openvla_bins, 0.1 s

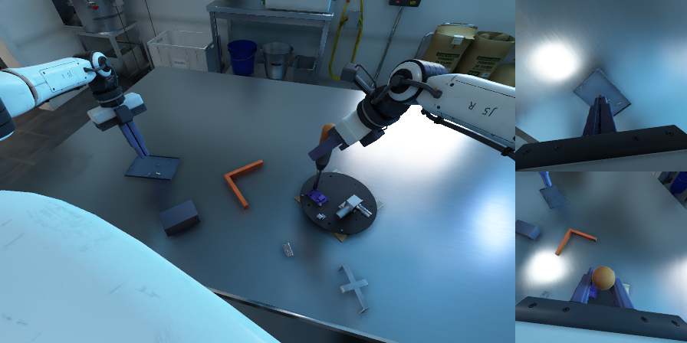R 154 -52 593, -33 32 89, 74 -50 45, 34. L -352 -56 737, 16 76 63, 66 -56 50, 3. Base. Head 33 47. Camera 1322, 0 -68 -74

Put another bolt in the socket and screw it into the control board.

128 125 125 128 128 128 0 136 129 122 128 143 135 11 128 128 128 128 128
